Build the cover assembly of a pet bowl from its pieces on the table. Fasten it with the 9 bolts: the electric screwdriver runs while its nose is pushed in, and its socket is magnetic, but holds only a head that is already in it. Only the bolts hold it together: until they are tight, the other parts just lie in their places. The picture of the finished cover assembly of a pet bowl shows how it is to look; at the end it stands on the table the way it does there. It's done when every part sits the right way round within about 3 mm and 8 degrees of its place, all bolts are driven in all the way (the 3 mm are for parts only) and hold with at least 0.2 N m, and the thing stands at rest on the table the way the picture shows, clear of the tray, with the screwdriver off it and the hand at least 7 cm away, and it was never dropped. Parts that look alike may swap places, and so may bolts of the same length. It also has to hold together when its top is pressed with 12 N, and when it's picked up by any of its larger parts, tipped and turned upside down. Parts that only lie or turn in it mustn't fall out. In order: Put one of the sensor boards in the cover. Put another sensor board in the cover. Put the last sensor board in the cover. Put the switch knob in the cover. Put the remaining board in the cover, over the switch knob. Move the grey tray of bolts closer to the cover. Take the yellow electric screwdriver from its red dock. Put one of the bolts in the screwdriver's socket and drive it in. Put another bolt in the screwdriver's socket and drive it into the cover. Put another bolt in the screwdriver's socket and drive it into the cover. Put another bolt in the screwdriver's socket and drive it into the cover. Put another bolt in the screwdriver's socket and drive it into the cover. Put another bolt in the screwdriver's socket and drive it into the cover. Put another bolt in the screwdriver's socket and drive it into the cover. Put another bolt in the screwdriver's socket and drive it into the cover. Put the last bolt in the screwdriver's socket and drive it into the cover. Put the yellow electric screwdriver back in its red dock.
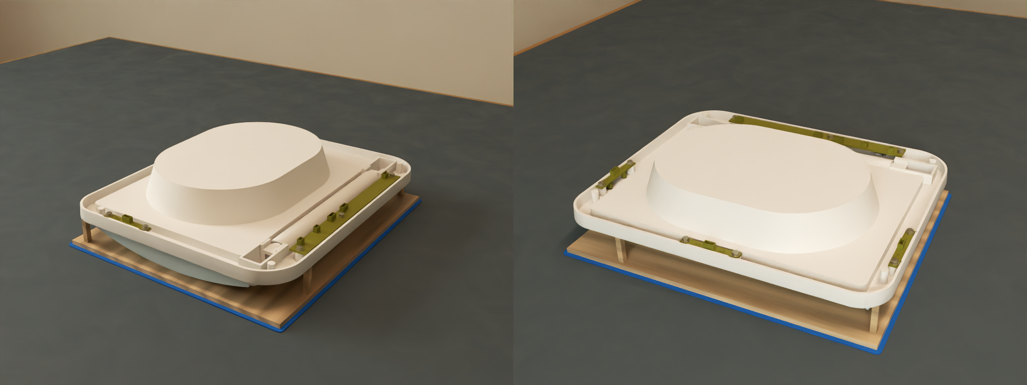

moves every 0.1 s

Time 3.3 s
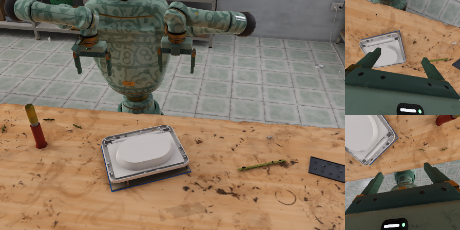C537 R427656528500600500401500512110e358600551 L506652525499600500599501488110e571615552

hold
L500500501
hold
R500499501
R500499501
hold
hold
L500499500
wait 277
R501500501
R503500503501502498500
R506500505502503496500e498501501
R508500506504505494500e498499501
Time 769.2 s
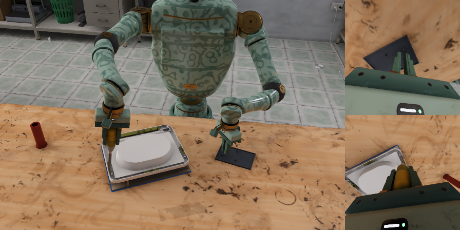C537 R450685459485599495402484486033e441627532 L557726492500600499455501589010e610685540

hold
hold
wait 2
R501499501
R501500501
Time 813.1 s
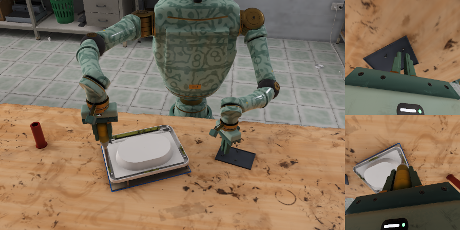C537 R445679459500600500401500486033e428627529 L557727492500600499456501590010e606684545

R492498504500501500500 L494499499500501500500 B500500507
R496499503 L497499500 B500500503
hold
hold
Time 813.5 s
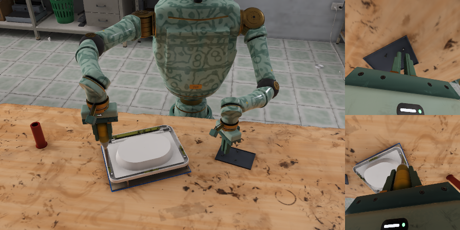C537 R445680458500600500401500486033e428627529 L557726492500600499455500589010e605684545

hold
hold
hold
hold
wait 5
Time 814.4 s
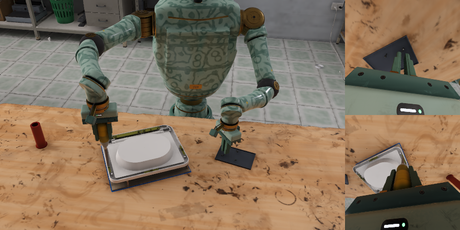C537 R445680458500600500401500486033e428627529 L557726492500600499455500589010e605684545

hold
hold
hold
hold
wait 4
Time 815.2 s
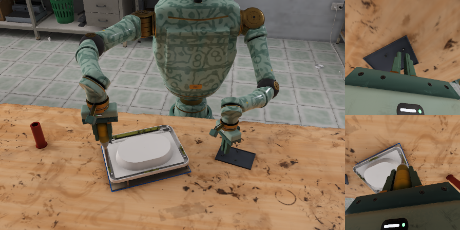C537 R445680458500600500401500486033e428627529 L557726492500600499455500589010e605684545

hold
hold
hold
hold
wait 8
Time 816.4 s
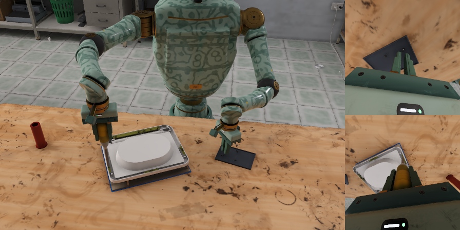C537 R445680458500600500401500486033e428627529 L557726492500600499455500589010e605684545

hold
hold
hold
hold
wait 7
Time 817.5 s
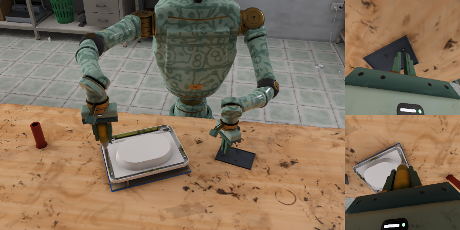C537 R445680458500600500401500486033e428627529 L557726492500600499455500589010e605684545

hold
hold
hold
hold
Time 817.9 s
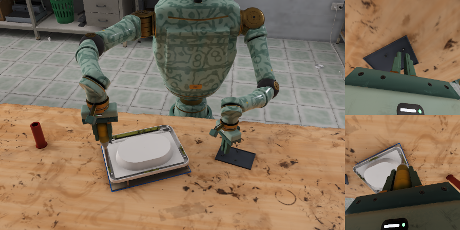C537 R445680458500600500401500486033e428627529 L557726492500600499455500589010e605684545

hold
hold
hold
hold
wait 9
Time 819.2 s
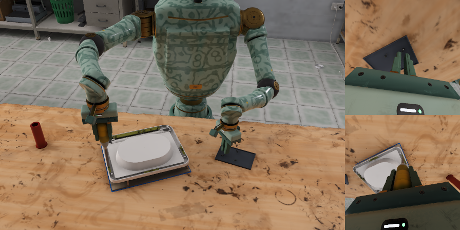C537 R445680458500600500401500486033e428627529 L557726492500600499455500589010e605684545

hold
hold
hold
hold
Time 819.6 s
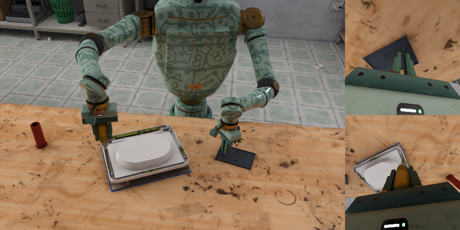C537 R445680458500600500401500486033e428627529 L557726492500600499455500589010e605684545

hold
hold
hold
hold
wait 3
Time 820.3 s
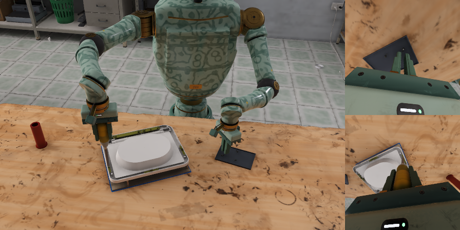C537 R445680458500600500401500486033e428627529 L557726492500600499455500589010e605684545

hold
hold
hold
hold
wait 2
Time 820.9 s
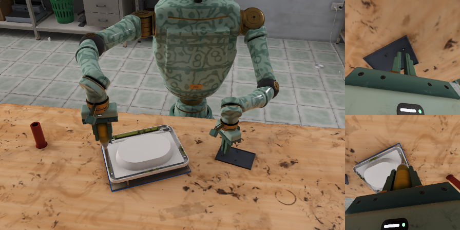C537 R445680458500600500401500486033e428627529 L557726492500600499455500589010e605684545

hold
hold
hold
hold
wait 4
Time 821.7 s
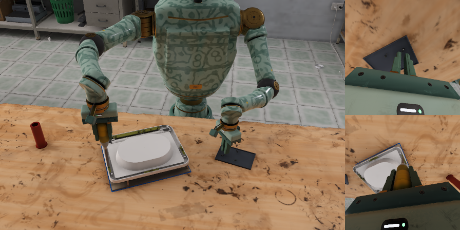C537 R445680458500600500401500486033e428627529 L557726492500600499455500589010e605684545

hold
hold
hold
hold
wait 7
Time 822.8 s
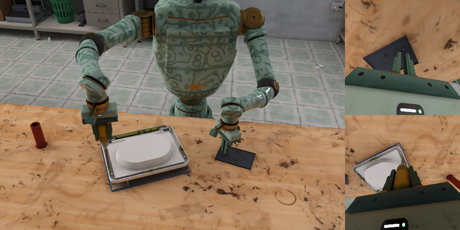C537 R445680458500600500401500486033e428627529 L557726492500600499455500589010e605684545

hold
hold
hold
hold
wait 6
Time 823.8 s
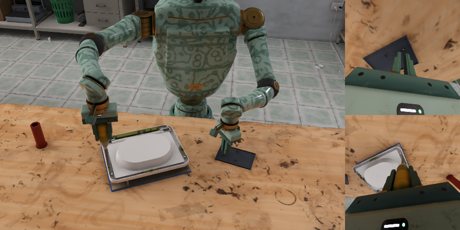C537 R445680458500600500401500486033e428627529 L557726492500600499455500589010e605684545

hold
hold
hold
hold
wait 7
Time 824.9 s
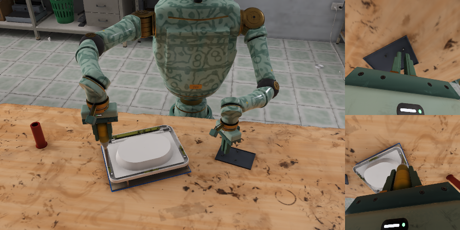C537 R445680458500600500401500486033e428627529 L557726492500600499455500589010e605684545

hold
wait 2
R500499501
R499500502499500498500
R498502502498500497500
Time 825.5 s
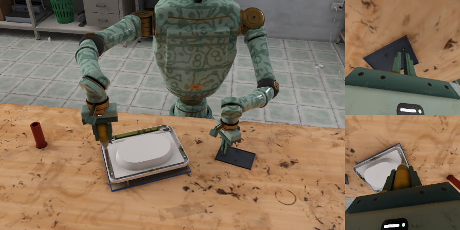C537 R445680459501600499401501486033e427627529 L557726492500600499455500589010e605684545

R495504503498500496500
R494506504498500494500
R494506504497500493500
R494504504497500494500
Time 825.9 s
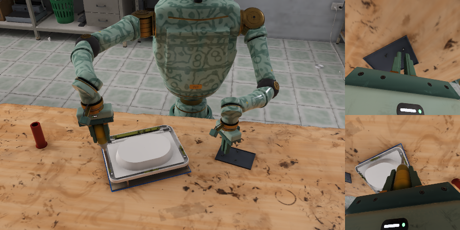C537 R443683460508600496401508486033e422630533 L557726492500600499455500589010e605684545

R495502504498500496500
R496501503498500497500
hold
hold
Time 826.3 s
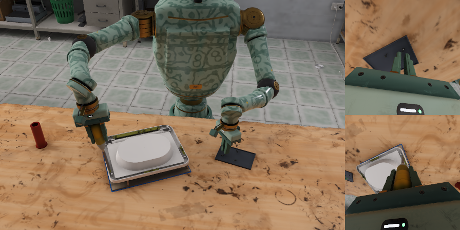C537 R440684461514599493402513485033e418631535 L557726492500600499455500589010e605684545

hold
hold
hold
hold
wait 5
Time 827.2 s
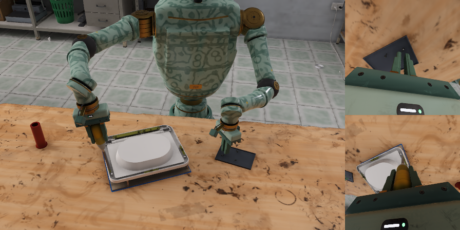C537 R441684461514599493402513485033e418631535 L557726492500600499455500589010e605684545

hold
hold
hold
hold
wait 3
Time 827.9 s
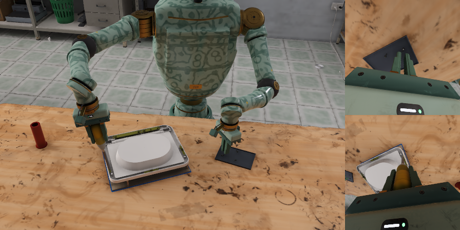C537 R441684461514599493402513485033e418631535 L557726492500600499455500589010e605684545

hold
hold
hold
hold
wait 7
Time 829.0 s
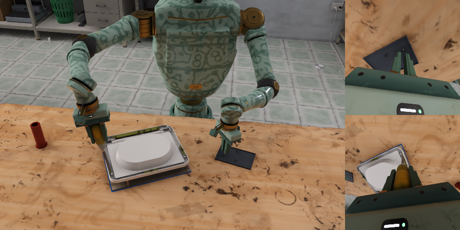C537 R441684461514599493402513485033e418631535 L557726492500600499455500589010e605684545

hold
hold
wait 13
R501499500500501500500
R501500500
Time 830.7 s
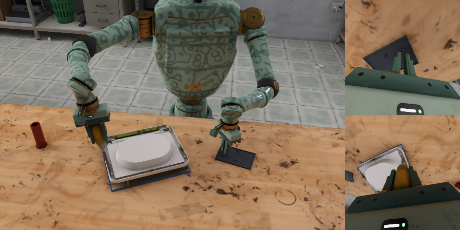C537 R441684460514599493402513486033e419631535 L557726492500600499455501589010e605684545

R500501501
R499501501
R499501501
R500500501
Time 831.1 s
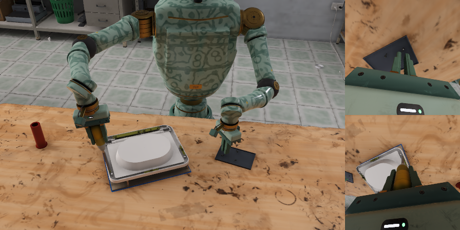C537 R440685460514599493402513486033e419632535 L557726492500600499455500589010e605684545

R501500501
hold
R500499501
R500500501
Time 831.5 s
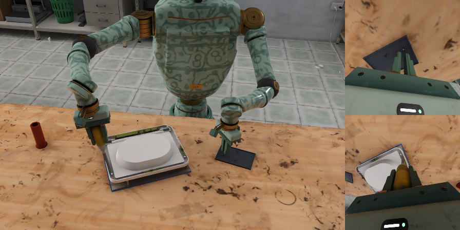C537 R441686461514599493402513486033e419632535 L557726492500600499455500589010e605684545

hold
R500498501
hold
hold
hold
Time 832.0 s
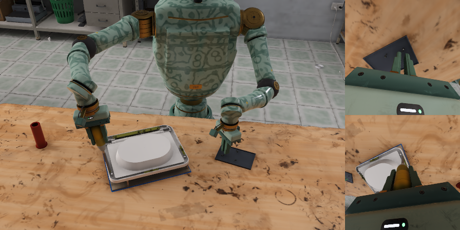C537 R441686461514599493402513486033e418632535 L557726492500600499455500589010e605684545

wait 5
R500499500
hold
R500500501
R499500502
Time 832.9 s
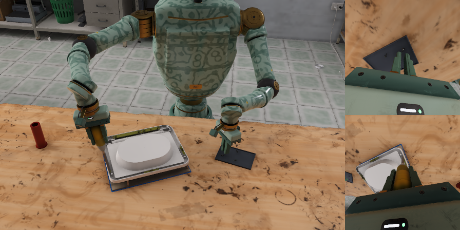C537 R441686460514599493402513486033e419632535 L557726492500600499455501589010e605684545

hold
R499499501
R499498501
hold
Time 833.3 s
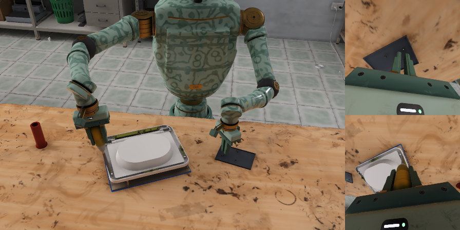C537 R440686461514599493402513486033e418632536 L557726492500600499455500589010e605684545

hold
R499499501501500501500
R499498502
R499498502
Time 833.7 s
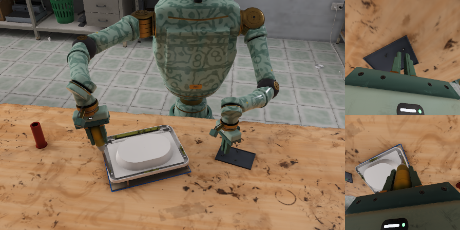C537 R440686461514599493402513486033e418632536 L557726492500600499455500589010e605684545

hold
R500499501
R502499501501500502500
R504498500502500504500
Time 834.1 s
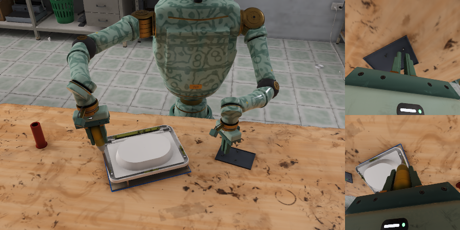C537 R440686461514599493402513486033e418632535 L557726492500600499455500589010e605684545

R504498499502500504500
R504498499502500504500
R504498499502500504500
R504498499503499504500
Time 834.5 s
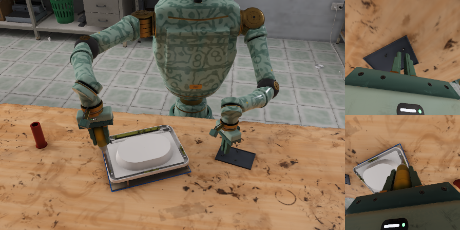C537 R442686460508600496401507487033e422631533 L557726492500600499455501589010e605684545

R504498499502500504500
R504498499502500504500
R504498499502500504500
R504498499502500504500
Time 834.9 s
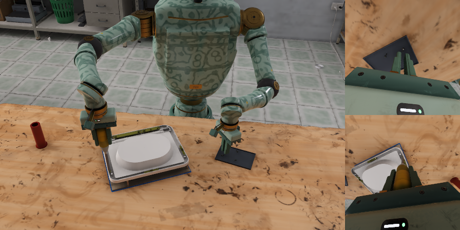C537 R444686459503600498401503487033e426630530 L557726492500600499455501589010e605684545

R504499500502500503500
hold
R501499501
hold
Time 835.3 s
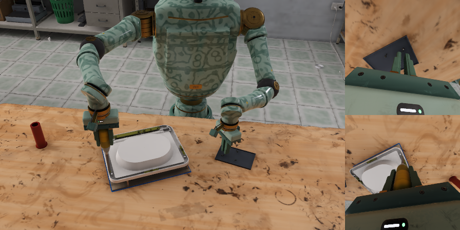C537 R445686458500600500401500487033e428630529 L557726492500600499455500589010e605684545

R501499501
hold
hold
hold
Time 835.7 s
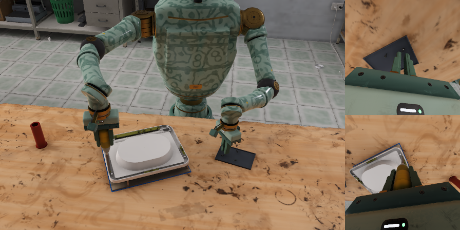C537 R445686458500600500401500487033e428630528 L557726492500600499455500589010e605684545

hold
hold
hold
hold
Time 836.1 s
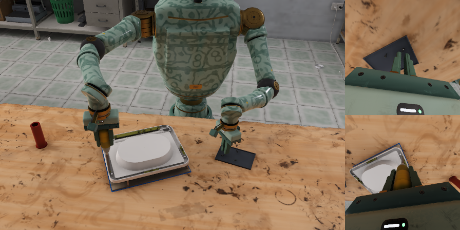C537 R445686458500600500401500487033e428630528 L557726492500600499455500589010e605684545

R500499501
R500500501
R500502501
R500503501
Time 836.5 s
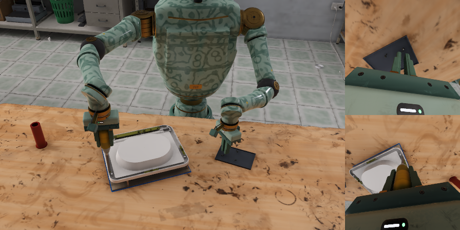C537 R445687458500600500401500487033e428631528 L557726492500600499455500589010e605684545

R500503502
R500505502
R500505501
R500505501
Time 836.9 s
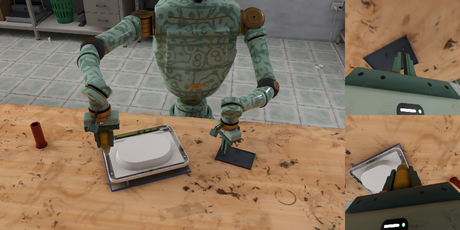C537 R445687458500600500401500487033e428631528 L557726493500600499455501589010e605684545

R500505501
hold
R501504501
R501504502
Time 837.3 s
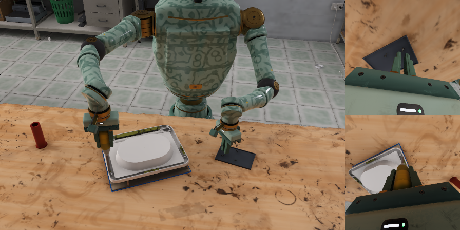C537 R445688458500600500401500487033e428631528 L557726493500600499455501589010e605684545

hold
R500505501
R500505501
R499505500
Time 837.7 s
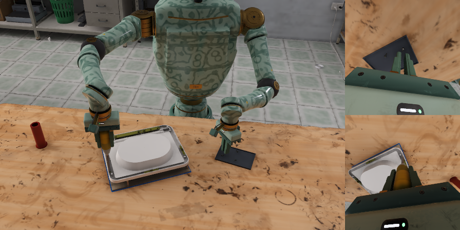C537 R445688458499600500401499487033e428631528 L557726493500600499455501589010e605684545

hold
hold
hold
R501504501
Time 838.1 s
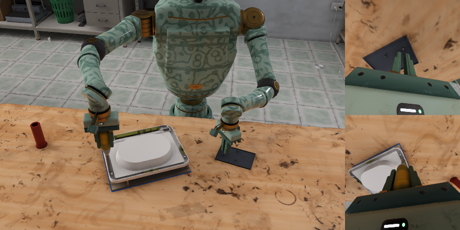C537 R445688458500600500401500487033e428632528 L557726493500600499455501589010e605684545

hold
R500504501
R500505501
hold
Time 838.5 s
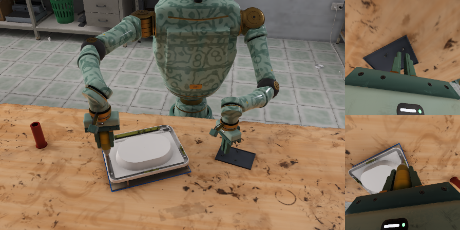C537 R445688458500600500401500487033e428632528 L557726493500600499455501589010e605684545

hold
R499505501
hold
hold
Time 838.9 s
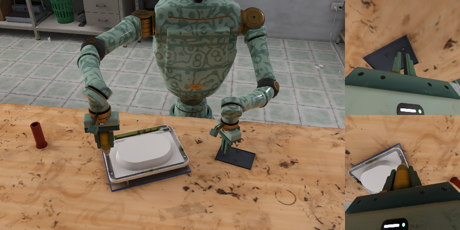C537 R445688458500600500401500487033e428632528 L557726493500600499455501589010e605684545

hold
hold
hold
hold
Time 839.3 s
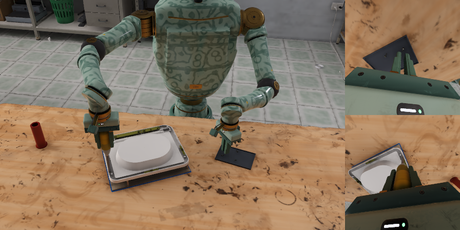C537 R445688458500600500401500487033e428632528 L557726493500600499455501589010e605684545

hold
hold
R500503500
R500501500
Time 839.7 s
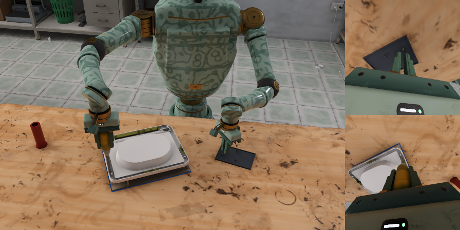C537 R445688458500600500401500487033e428632528 L557726493500600499455501589010e605684545

R500500500
R500499501
R500499501
hold
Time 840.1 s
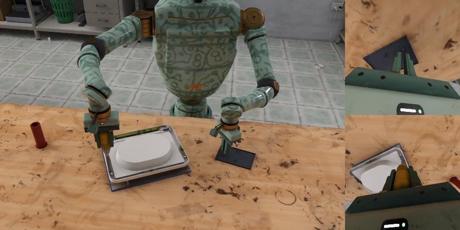C537 R445688458500600500401500487033e428631528 L557726492500600499455501589010e605684545

hold
hold
hold
hold
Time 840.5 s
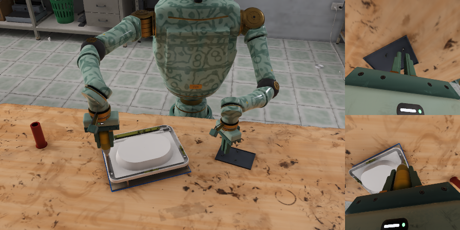C537 R445688458500600500401500487033e428631528 L557726492500600499455501589010e605684545

hold
hold
hold
R500499501
hold
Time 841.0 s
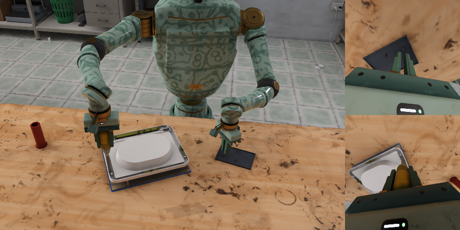C537 R445688458500600500401500487033e428631528 L557726492500600499455501589010e605684545

R500500501
R500501501
R500503501
R500504501
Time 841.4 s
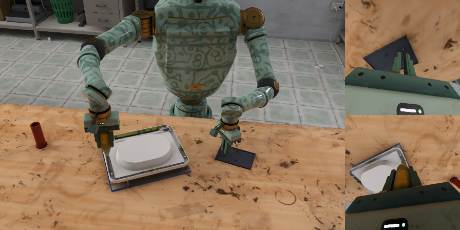C537 R445688458500600500401500487033e428631528 L557726492500600499455501589010e605684545

R500505501
R500505501
hold
hold
